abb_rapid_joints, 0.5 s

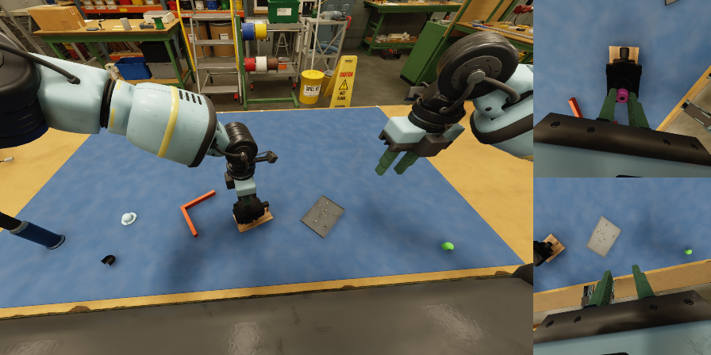R joints 103 61 -62 116 -86 109 55, 431 -308 1044, 0 0 -100, 1 -100 0, 35. L joints 133 7 -129 94 -69 55 -7, 477 35 890, 0 1 -100, -98 -18 0, 20. Torso joints 435. Base. Head -4 50. Camera 175 -5 1342, 64 -5 -77, -7 -100 0
T_ROB_R: MoveAbsJ [102.8,60.6,-61.9,116.5,-86.3,108.9,54.9], vmax, fine, tool0;
T_ROB_R: g_MoveTo 35.4;
T_ROB_L: MoveAbsJ [133.5,7.3,-128.8,94.1,-68.6,54.9,-6.6], vmax, fine, tool0;
T_ROB_L: g_MoveTo 20.5;
Set_torso [435.4];
Set_base [0.0,0.0,0.0];
Set_head [-4.1,49.9];

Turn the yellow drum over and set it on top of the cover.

T_ROB_R: MoveAbsJ [103.7,60.5,-61.4,116.5,-85.7,109.6,55.2], vmax, fine, tool0;
T_ROB_L: MoveAbsJ [133.1,8.8,-126.5,94.7,-70.4,56.9,-5.8], vmax, fine, tool0;
T_ROB_L: g_MoveTo 0.0;
Set_torso [430.5];
Set_base [0.1,-0.3,0.0];
